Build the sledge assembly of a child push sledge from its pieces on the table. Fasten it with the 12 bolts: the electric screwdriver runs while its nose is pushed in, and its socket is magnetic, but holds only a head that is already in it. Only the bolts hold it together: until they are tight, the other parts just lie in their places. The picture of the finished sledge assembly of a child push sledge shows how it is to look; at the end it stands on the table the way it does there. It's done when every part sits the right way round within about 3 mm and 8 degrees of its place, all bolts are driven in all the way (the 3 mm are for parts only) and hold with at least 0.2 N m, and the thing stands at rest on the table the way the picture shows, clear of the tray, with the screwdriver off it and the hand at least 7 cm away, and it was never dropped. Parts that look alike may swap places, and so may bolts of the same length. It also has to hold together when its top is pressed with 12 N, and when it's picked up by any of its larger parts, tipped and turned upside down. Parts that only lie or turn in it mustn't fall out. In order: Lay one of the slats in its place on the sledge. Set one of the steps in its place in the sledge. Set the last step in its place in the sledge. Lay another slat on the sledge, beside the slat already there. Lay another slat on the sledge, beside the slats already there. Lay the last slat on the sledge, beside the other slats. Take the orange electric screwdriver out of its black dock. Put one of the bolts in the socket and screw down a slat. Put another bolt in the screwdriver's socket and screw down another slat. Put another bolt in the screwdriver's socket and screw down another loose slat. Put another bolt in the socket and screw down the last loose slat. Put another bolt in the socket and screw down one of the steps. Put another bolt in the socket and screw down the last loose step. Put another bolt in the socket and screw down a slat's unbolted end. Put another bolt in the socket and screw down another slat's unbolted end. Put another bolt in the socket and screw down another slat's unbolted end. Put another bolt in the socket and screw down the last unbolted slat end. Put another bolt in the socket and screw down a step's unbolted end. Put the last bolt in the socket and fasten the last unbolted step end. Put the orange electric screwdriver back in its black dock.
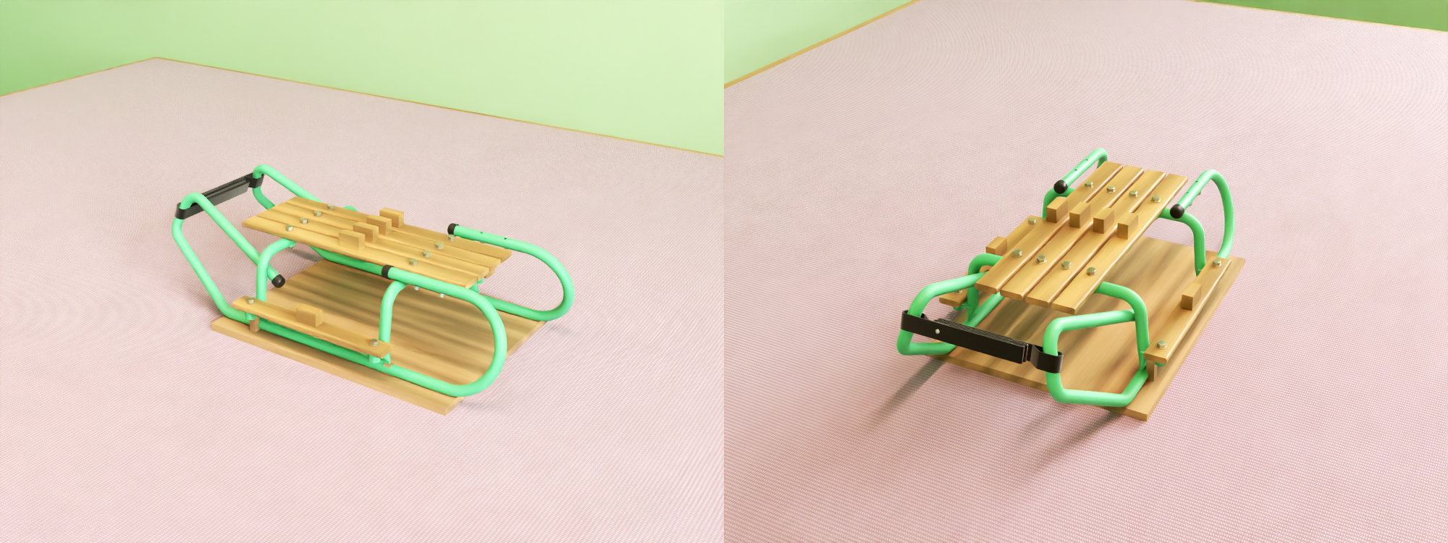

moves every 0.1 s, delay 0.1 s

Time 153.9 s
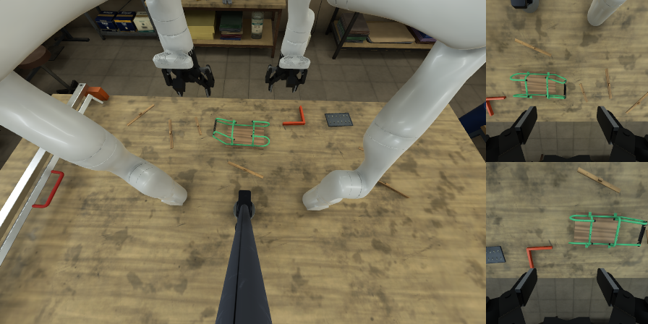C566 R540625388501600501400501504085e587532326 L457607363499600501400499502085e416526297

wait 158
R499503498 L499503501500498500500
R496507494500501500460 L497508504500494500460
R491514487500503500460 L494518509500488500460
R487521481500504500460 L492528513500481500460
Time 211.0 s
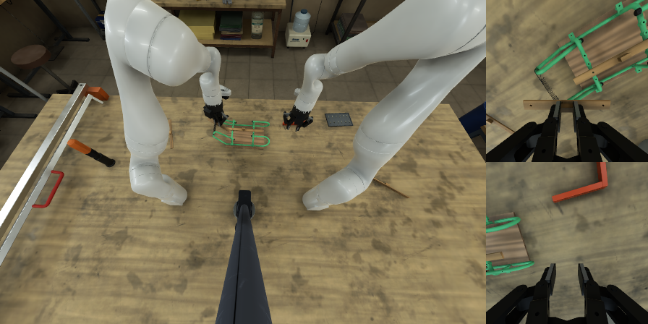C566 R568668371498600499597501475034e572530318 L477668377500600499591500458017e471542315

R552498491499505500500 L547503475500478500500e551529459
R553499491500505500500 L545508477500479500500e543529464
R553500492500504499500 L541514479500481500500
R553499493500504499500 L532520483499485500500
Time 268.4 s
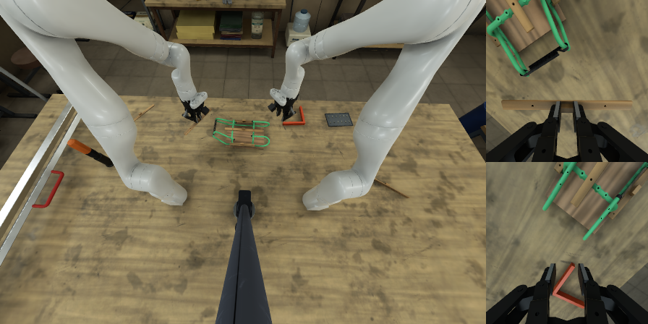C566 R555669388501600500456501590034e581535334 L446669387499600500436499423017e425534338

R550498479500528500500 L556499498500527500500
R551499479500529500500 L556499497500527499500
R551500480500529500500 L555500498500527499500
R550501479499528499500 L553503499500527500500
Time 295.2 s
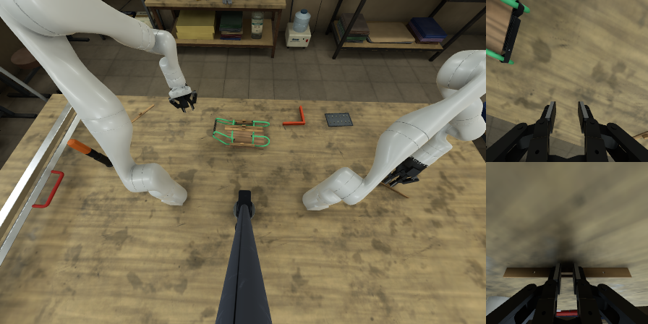C566 R681698311469586459581502442017e649575350 L419668405499600500410499456034e408538346

L449500512500491500500
L448501512500490500500
L447501512500490500500
L446501512500491501500
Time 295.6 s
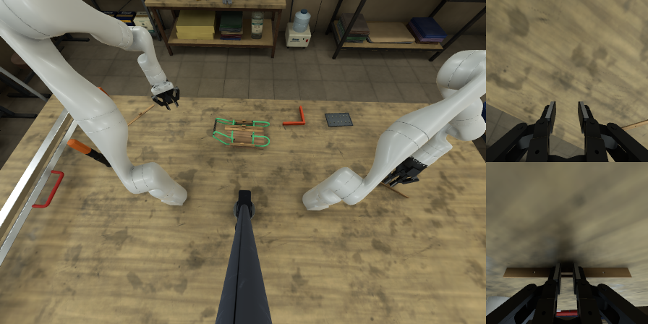C566 R681698311469586459581502442017e649575350 L398668410500600500417500444034e399541348

L445500513500491501500e482509509
L447500513500491500500
L448500513500490500500
L450503512500491500500
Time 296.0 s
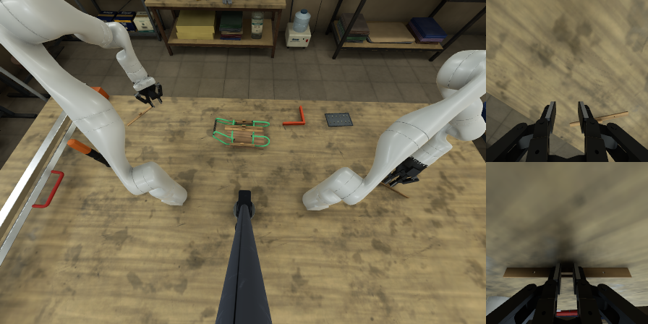C566 R681698311469586459581502442017e649575350 L375668415499600500426499433034e391545352

L454510511500491500500
L456518510501492500500
L458526509500493500500
L461529508500493501500
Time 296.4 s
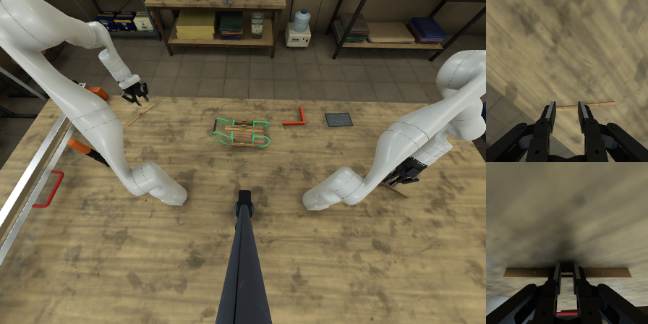C566 R681698311469586459581502442017e649575350 L359673419500600500433500426034e380554358

L468529506500494501500
L474524505501495501500
L481518503501497500500
L489511502501498500500
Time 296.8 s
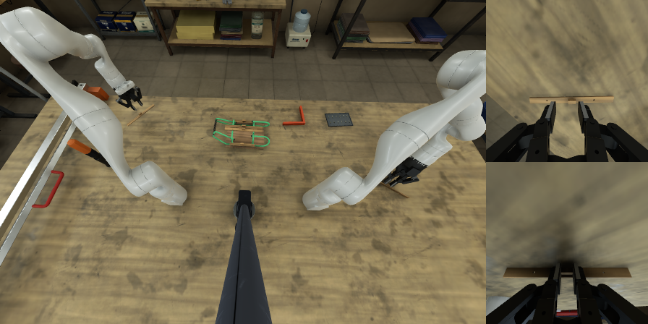C566 R681698311469586459581502442017e649575350 L345685421499600500440499420034e373562363

L495505501
hold
L500500500
hold
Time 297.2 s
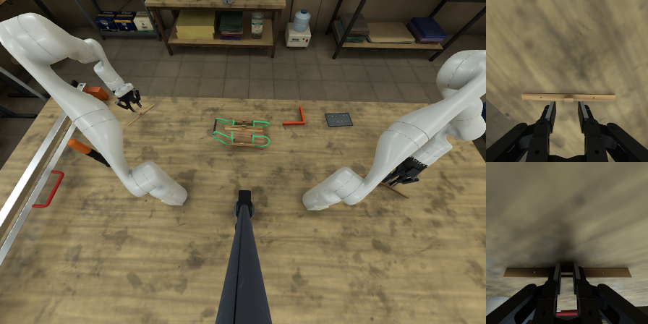C566 R681698311469586459581502442017e649575350 L344686422499600500441500420034e372563363

hold
hold
R500499500501500499500
R500498500503500497500
R500497499507500495500
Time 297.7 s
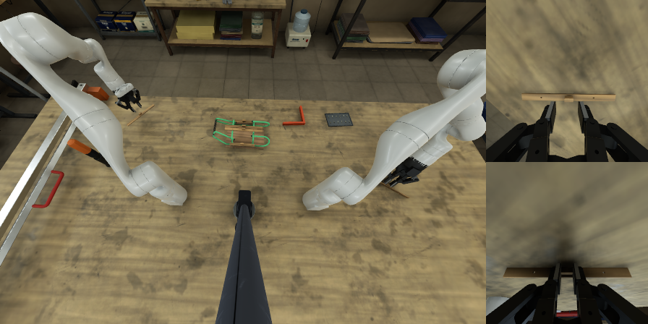C566 R681698311471588461582501442017e649573349 L344686422499600500441500420034e372563363

R500497499512500492500
R499496498516500489500e487462468
R498496498519500487500
R497496497519500486500
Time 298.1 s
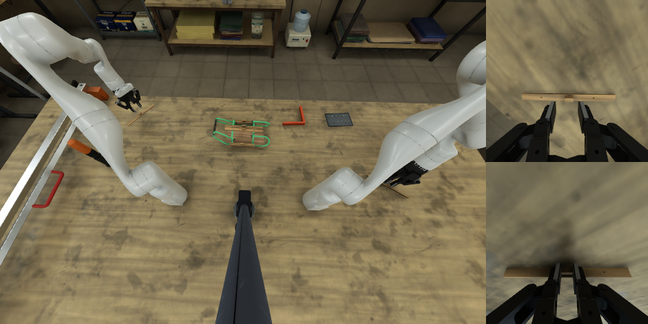C566 R680697310484596479582502442017e645559337 L344686422499600500441500420034e372563363

R498496497518500487500
R498497498517500488500
R498498497515500490500
R498498497514500491500
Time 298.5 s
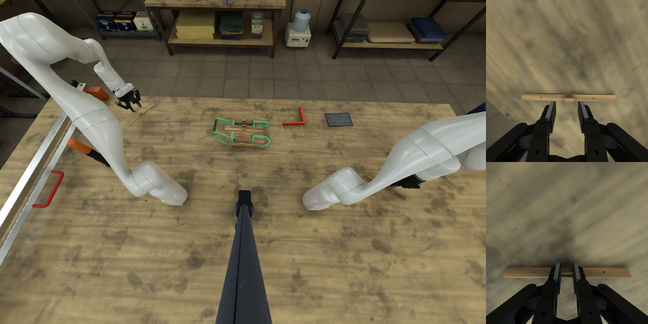C566 R680697309501600503582501443017e642547314 L344686422499600500441500420034e372563363

R499498497511500493517
R500498497507500495500
hold
R500500500
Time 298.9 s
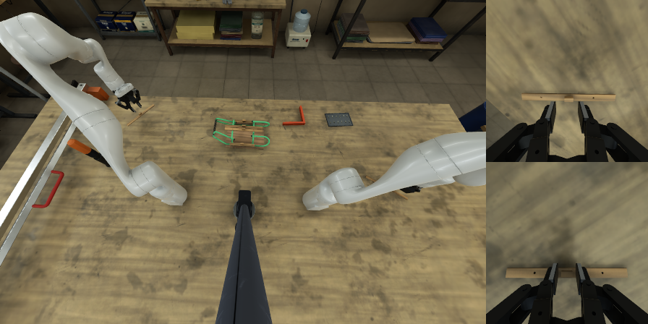C566 R680696308508599513582501443034e642544300 L344686422499600500441500420034e372563363

R499499501501500500500
R499496500
R499493500499500501500
R499490499497500502500
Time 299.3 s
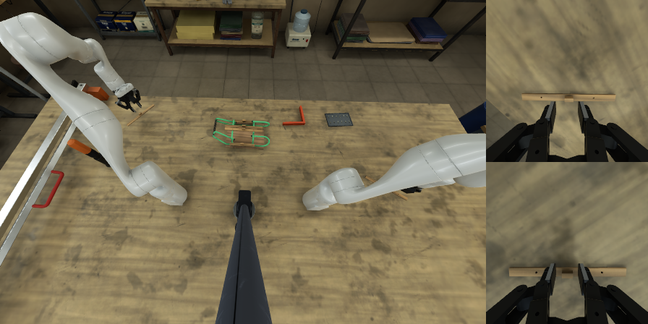C566 R679695308508599513582501443034e641543300 L344686422499600500441500420034e372563363

R498489498496500503500
R497488495493500505500e488498530
R497489495492500506500
R497492495492500505500
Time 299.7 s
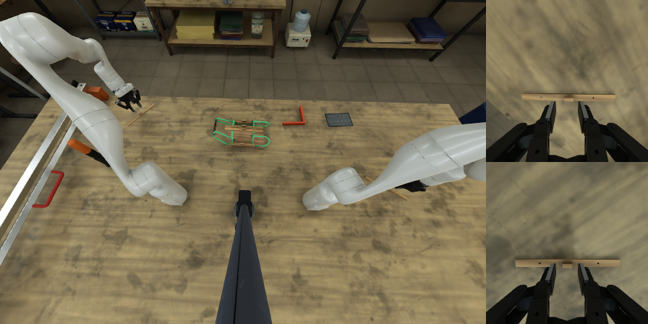C566 R678689306501600504582501443034e636542310 L344686422499600500441500420034e372563363

R498496496494500504500
R498499498
hold
hold
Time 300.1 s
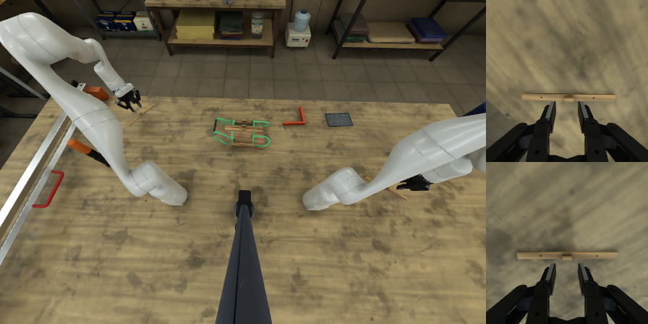C566 R677688305498600500582501443034e635543314 L344686422499600500441500420034e372563363

hold
hold
hold
R500500500
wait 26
R500502500
R501505501
R500510501
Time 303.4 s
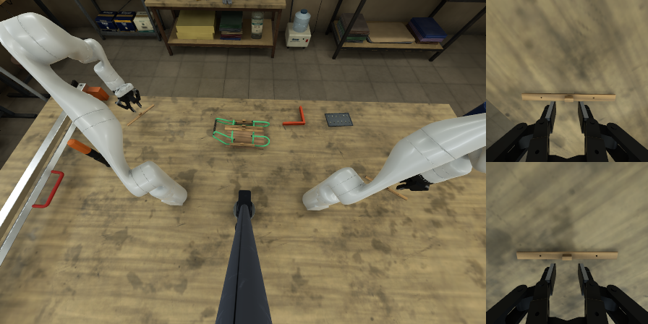C566 R678690306498600500582501443034e636543315 L344686422499600500441500420034e372563363

R500513501
R500515500
R501515500
R501513499
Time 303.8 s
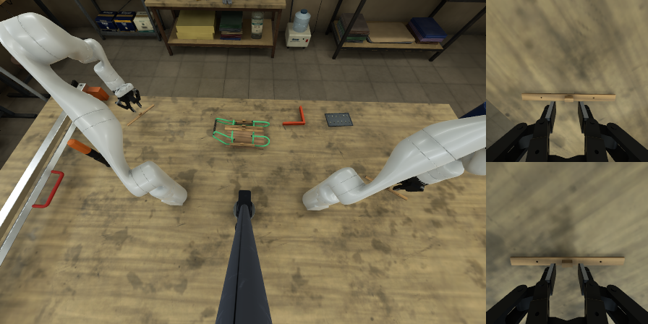C566 R678695306498600500582501443034e641547315 L344686422499600500441500420034e372563363

R501509500
R501505500
hold
hold
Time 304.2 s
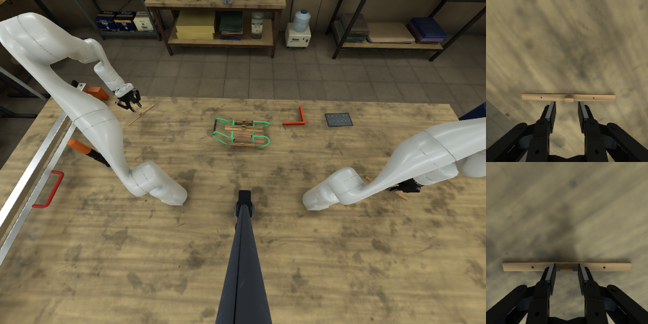C566 R678698306498600500582501443034e643548315 L344686422499600500441500420034e372563363

R500499500500500500481
R500500500
hold
R501501501
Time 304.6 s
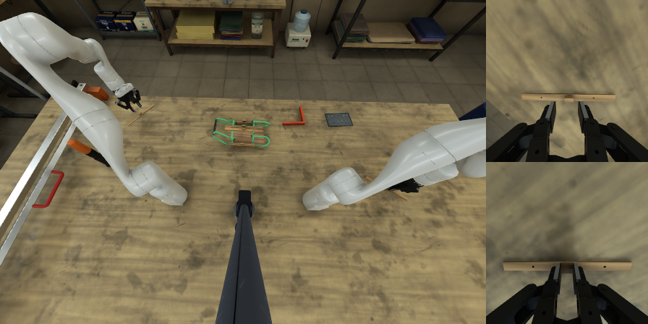C566 R678698306498600500582502443017e643548315 L344686422499600500441500420034e372563363

R501501500499500500496
hold
hold
R500501500
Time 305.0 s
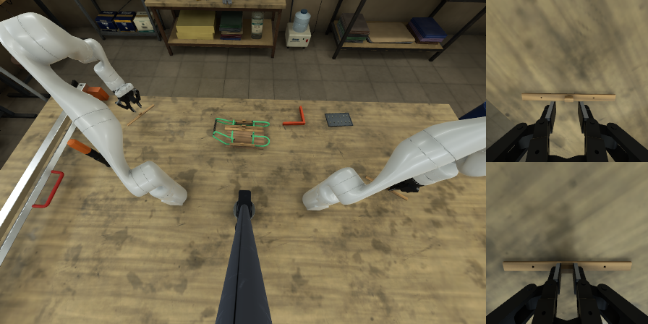C566 R678698306498600499582501443017e643548316 L344686422499600500441500420034e372563363

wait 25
R500499500
R499496501
R497491503
R495485505500498500500
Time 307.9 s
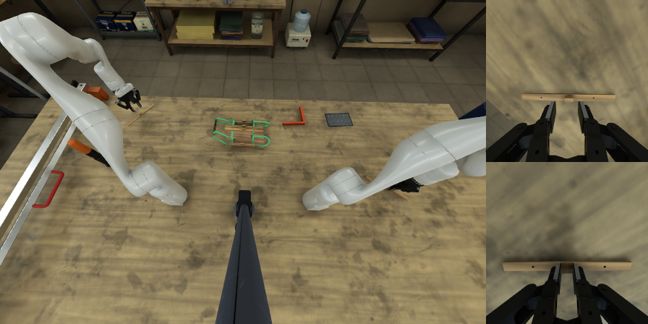C566 R677696306498600499582501443017e641547316 L344686422499600500441500420034e372563363

R491478511500495500500
R487473517500492500500
R482470525500488500500
R478470530500486500500
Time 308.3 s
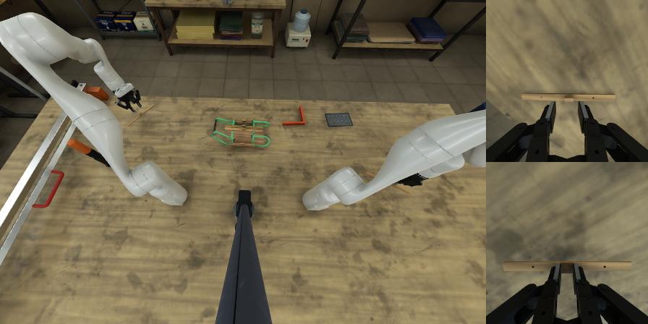C566 R671684314499600500589501455017e629540316 L344686422499600500441500420034e372563363

R476469534500484500500
R475469535499483501500
R473472536499482501500
R470477535500481501500
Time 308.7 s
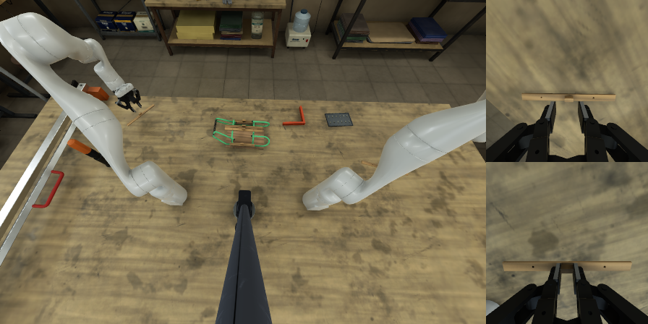C566 R660672329499600498598501479017e612533316 L344686422499600500441500420034e372563363

R465484532500479501500
R462489530500478500500
R459495531500476500500
R458498532500474500500
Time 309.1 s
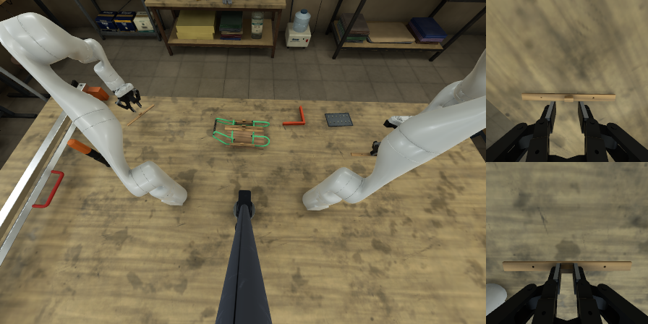C566 R647668340499600498600501508017e601530312 L344686422499600500441500420034e372563363

R456501532500473501500
R456502531500474501500
R456502531501474501500
R457501532501473500500
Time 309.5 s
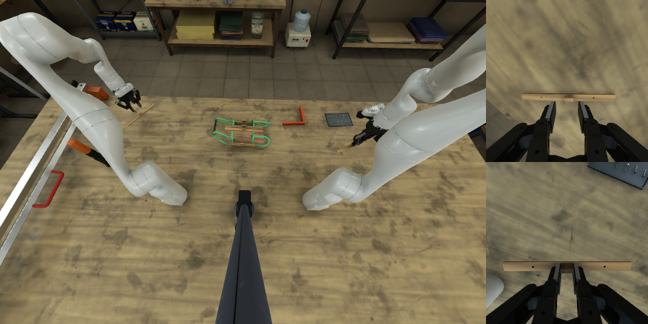C566 R626668355500600498587501550017e597529313 L344686422499600500441500420034e372563363

R457500532500473500500
R456500532500474500500
R456499531500474501500
R456499530500474501500e490503514
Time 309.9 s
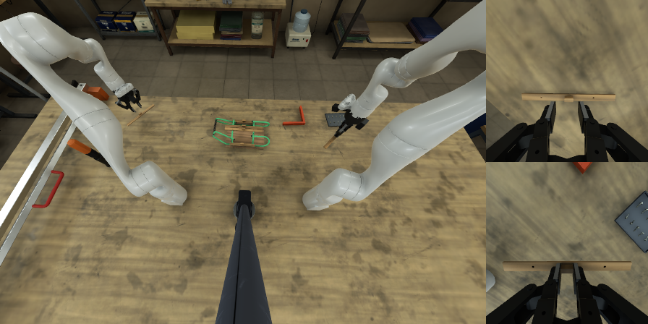C566 R609668368501600498561501579017e593530318 L344686422499600500441500420034e372563363

R456499528500473501500
R453502525500472500500
R450503520501472500500
R448503516501472500500
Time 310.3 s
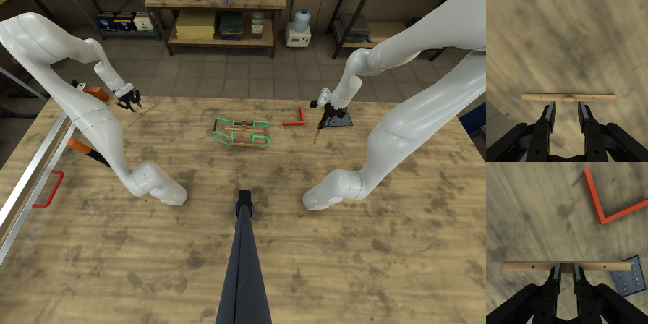C566 R589669378502600498525501597017e589531324 L344686422499600500441500420034e372563363

R447502512500471501500
R447500510500470501500
R448500507500469500500
R448501506500470500500
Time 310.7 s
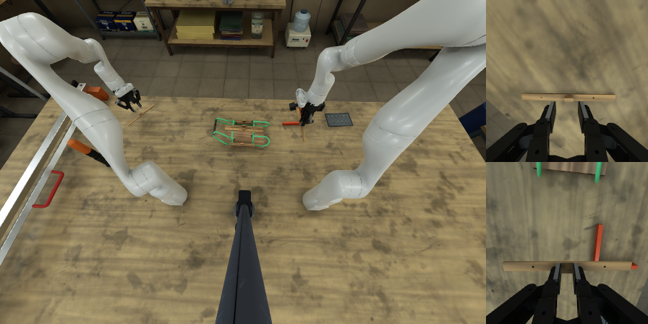C566 R570669382502600499486501599017e585533329 L344686422499600500441500420034e372563363

R448501504500470500500
R447498504500470501500
R447498504500470501500
R448499506500470500500
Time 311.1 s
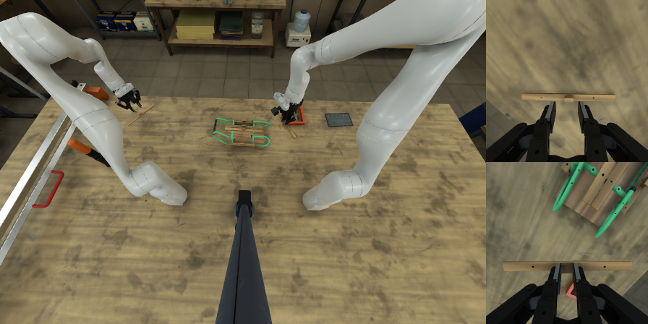C566 R548668385502600500445501583017e579536336 L344686422499600500441500420034e372563363

R447500505500470500500
R445500504500470500500
R445500499500471501500
R447500493500472500500
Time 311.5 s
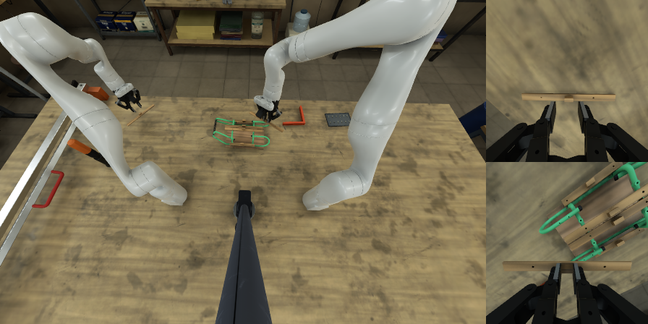C566 R526668387502600500414501552017e571541345 L344686422499600500441500420034e372563363

R451502487501473500500e475510509
R454506483501474500500
R462510483500479501500
R470510487500484501500
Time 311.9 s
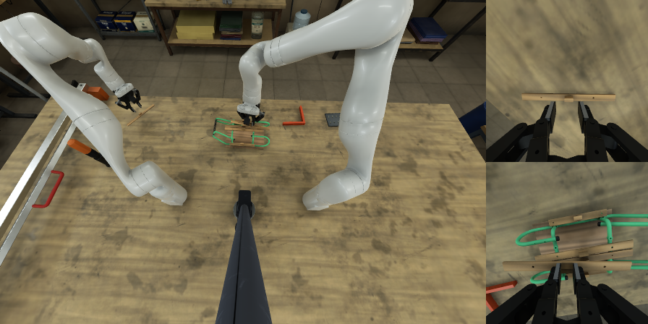C566 R506671381501600501402501517017e561546349 L344686422499600500441500420034e372563363

R482509492500490500500
R491508496500494500500
R497505499
hold
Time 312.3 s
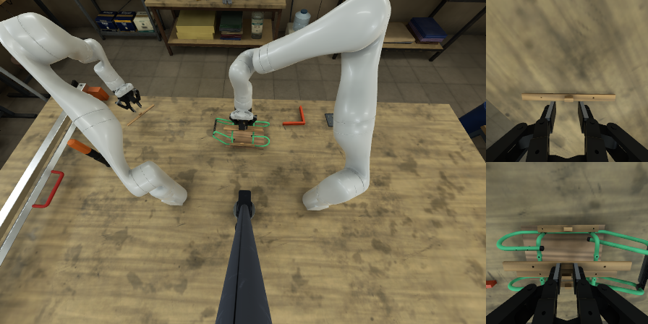C566 R501674379501600501400501507017e558548351 L344686422499600500441500420034e372563363

R500500500
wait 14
R501501500
R501503500
R501505500
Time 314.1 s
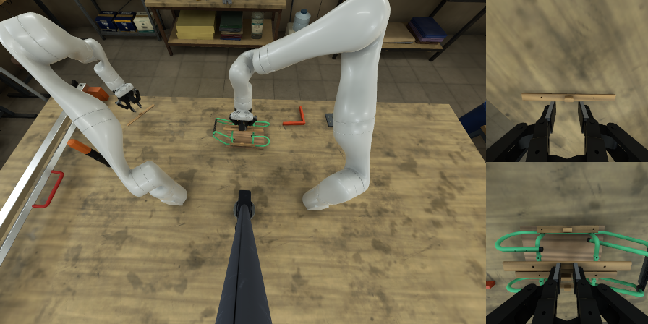C566 R501674379501600501400501507017e558548351 L344686422499600500441500420034e372563363

R501507500
R501508500
R501508500
R500507500
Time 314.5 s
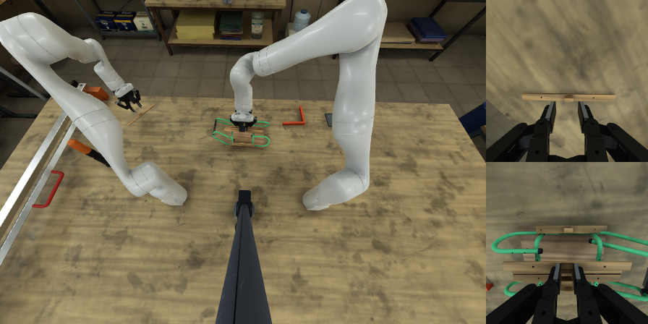C566 R501677379501600501400501507017e557550352 L344686422499600500441500420034e372563363

R500506500
R500505500
R500504500
hold
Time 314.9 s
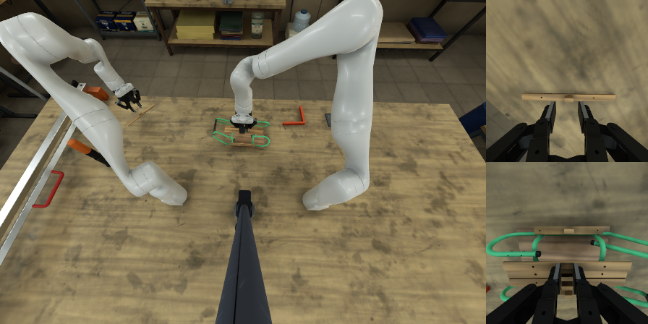C566 R501680379501600501400501507017e556551353 L344686422499600500441500420034e372563363

R500501500
hold
hold
R500500500
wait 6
R500500500500499500500
hold
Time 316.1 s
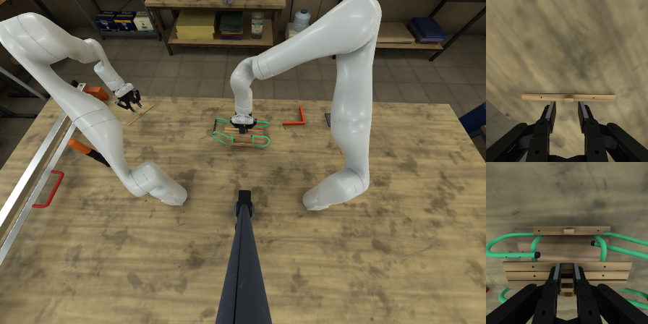C566 R501680379501600501400501507017e556551353 L344686422499600500441500420034e372563363

hold
R500500499
hold
hold
hold
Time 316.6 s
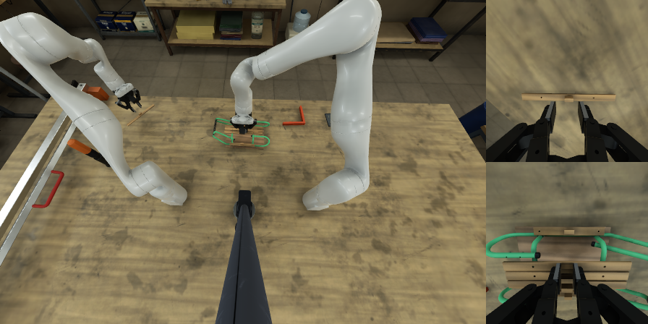C566 R501680379501600501400501506017e556551353 L344686422499600500441500420034e372563363

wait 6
R500500500500500500515
R500500500500500500514
hold
hold
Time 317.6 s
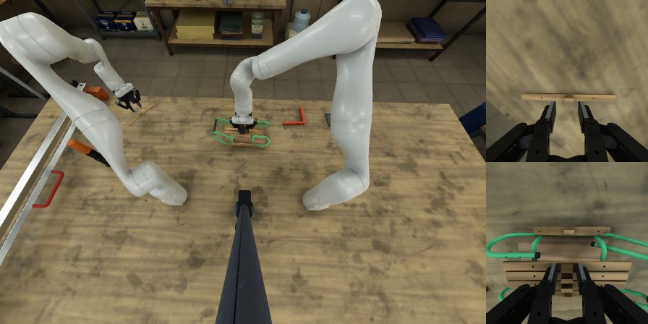C566 R501680379501600501400501506032e556551353 L344686422499600500441500420034e372563363

hold
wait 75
L500501500
L499504500
L498508500
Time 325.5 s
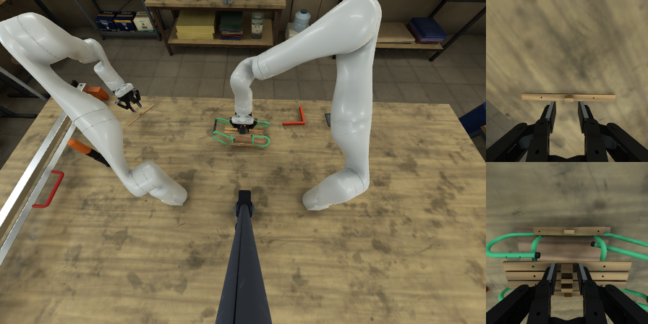C566 R501680379501600501400501506031e556551353 L344687422499600500441500420034e372563364

L496514501e499508507
L494517502500501500500
L495520503
L496520503
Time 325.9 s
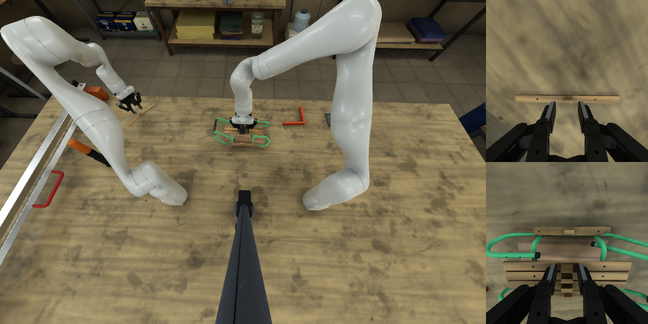C566 R501680379501600501400501506031e556551353 L342694422499600500440499420034e370568367

L497515502
L499510500500500500481
L499504500
L500503500
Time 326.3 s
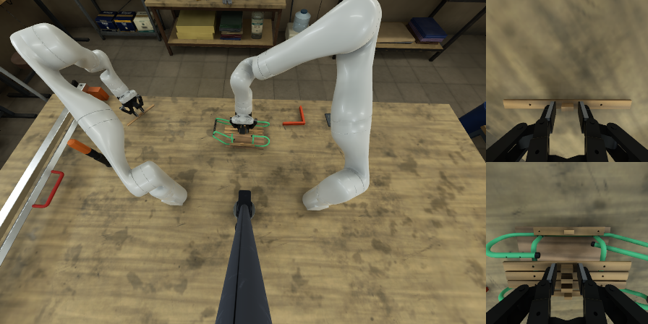C566 R501680379501600501400501506031e556551353 L341698423499600500440500420034e369571368

L500501500
L501501499500500500497
hold
L500501500500500500496
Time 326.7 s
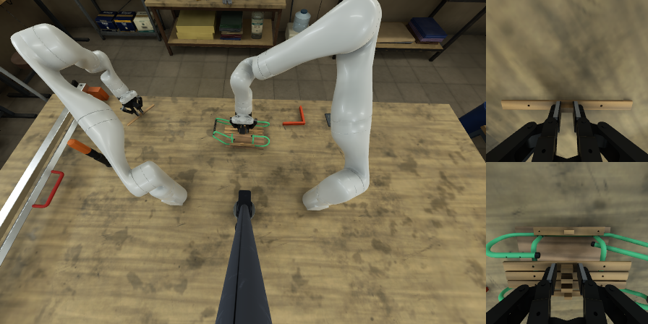C566 R501680379501600501400501506031e556551353 L341698423499600500440500420017e369570368

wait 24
R500498500 L500499500
R500495500 L500496500
R504490501500502500478 L502489499
R510486502500506500500 L504482500500499500500
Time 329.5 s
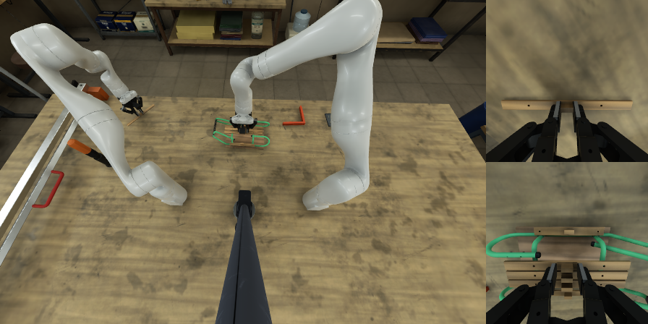C566 R502678379501600501400501507031e557550352 L341697423499600500440500420017e369569368

R520483504500512500500 L509474500500497500500
R530482506500518500500 L514467498500495500500
R541484508500524500500 L518460497500493500500
R546487509500527500500 L521455496499491500500
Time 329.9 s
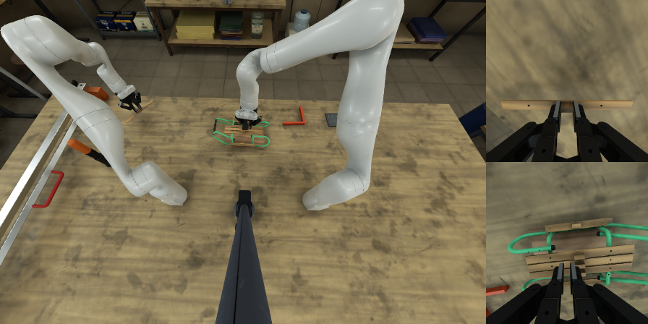C566 R512672381502600501404501527009e566543346 L346686422499600500444500417017e375561363

R550491509499529500500 L525454494499490500500
R553495510499531500500 L528455493500490500500
R553499511500531500500e517490485 L530461492500489500500
R553501511500531500500 L535468493499487500500
